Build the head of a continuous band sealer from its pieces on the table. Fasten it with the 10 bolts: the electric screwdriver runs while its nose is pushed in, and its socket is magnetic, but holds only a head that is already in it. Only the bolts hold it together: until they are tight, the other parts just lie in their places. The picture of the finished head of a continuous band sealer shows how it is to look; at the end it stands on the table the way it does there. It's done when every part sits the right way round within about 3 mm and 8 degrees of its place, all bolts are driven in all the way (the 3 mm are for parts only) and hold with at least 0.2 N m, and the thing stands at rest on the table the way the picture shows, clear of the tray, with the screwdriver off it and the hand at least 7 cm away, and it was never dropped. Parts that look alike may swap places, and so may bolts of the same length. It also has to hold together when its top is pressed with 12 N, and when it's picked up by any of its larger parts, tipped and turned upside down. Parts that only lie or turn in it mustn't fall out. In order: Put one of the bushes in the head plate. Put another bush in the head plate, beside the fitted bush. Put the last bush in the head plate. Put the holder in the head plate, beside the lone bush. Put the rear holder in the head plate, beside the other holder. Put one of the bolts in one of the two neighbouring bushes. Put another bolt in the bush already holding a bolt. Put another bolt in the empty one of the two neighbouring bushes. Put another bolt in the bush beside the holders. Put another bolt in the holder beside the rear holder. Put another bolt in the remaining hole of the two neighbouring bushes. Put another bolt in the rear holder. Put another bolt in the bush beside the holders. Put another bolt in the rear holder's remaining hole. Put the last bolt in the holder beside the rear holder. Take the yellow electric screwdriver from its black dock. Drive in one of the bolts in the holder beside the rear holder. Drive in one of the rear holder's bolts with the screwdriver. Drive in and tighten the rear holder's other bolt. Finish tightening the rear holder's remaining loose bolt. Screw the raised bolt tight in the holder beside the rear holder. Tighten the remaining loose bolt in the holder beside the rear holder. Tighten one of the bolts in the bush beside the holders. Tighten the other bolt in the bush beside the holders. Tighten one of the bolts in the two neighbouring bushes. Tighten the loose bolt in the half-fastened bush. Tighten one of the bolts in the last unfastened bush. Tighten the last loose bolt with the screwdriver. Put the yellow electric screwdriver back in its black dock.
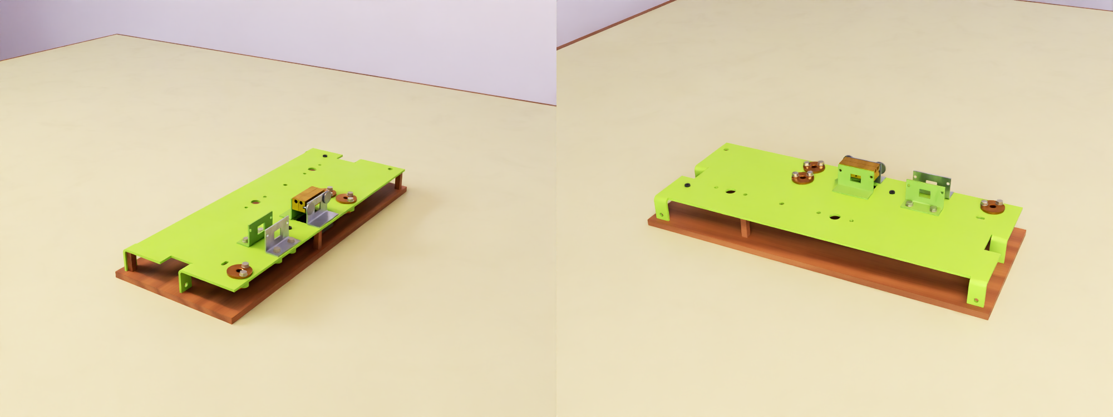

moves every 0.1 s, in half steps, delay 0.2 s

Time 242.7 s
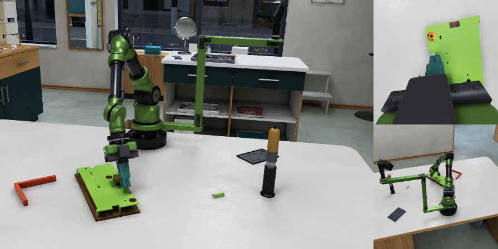C519 R462648524520590460409502458000e447545606

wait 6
R500502500500500500514
R500502500500500500507
R500500500
R500496500
R500488500
R500474500
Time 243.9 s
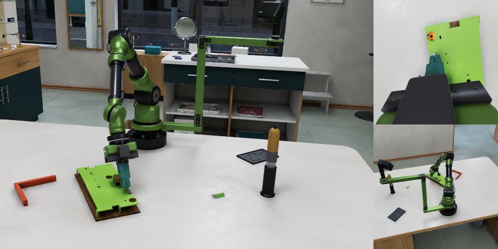C519 R462648524520590460409502458006e447545605

R500464500
R500462500
R500468500500500500540
R500478500500500500540
